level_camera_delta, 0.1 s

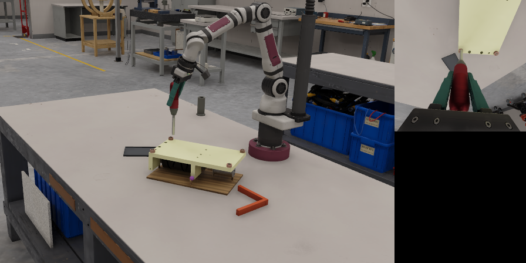R -76 452 1670, -32 94 15, -42 0 -91, 33. Camera 699, 1 32 95, 100 -4 0

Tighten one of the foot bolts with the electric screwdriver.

R502509492500500500467
